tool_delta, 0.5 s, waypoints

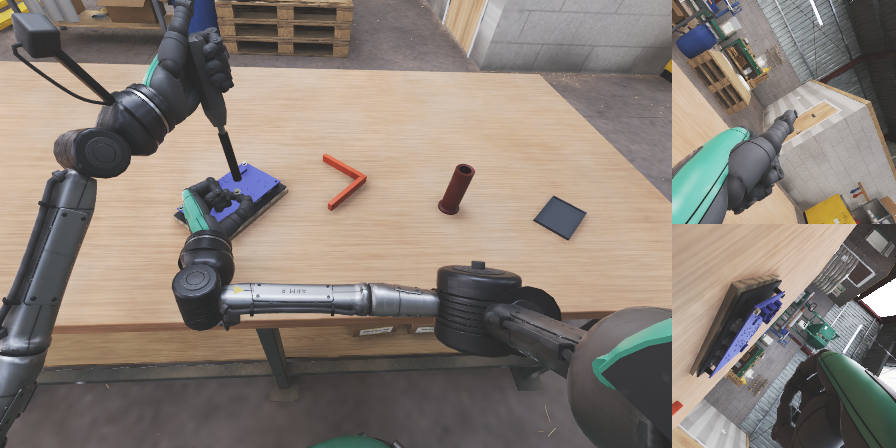R -145 379 389, 46 4 89, -88 14 45, 0, tips 18 40 106, 19 54 107, 6 45 63, -10 43 56, -22 42 51. L -112 162 437, 90 -17 40, 41 1 -91, 0, tips 67 -95 80, 22 -39 74, 5 -34 69, -11 -32 67, -29 -43 74. Base. Head -18 42. Camera 517, 3 76 65, 100 -4 0

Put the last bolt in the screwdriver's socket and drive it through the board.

R501500499501503496500t501512493i503487490m500500501r500500500l501499501 L500516492484502498501t498499500i500500497m500498496r500498496l500500499
